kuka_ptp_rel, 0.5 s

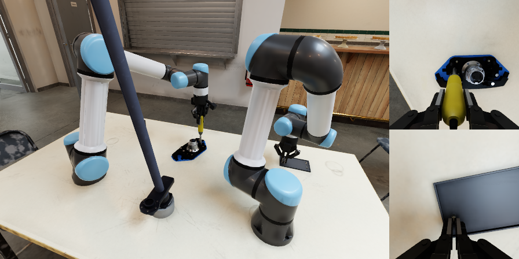R joints -26 8 135 143 90 166, 478 -470 31, 0 0 -100, -21 -98 0, 4. L joints 32 16 97 113 89 102, 477 -6 184, 1 -2 -100, -94 34 -2, 29. Camera -506 -309 682, 83 28 -48, 33 -94 1

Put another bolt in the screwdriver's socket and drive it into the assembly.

R: PTP_REL {A1 0.25, A2 1.76, A3 -2.35, A4 -0.59, A5 0.00, A6 0.25}
R: GRIP(7.0)
L: GRIP(19.6)
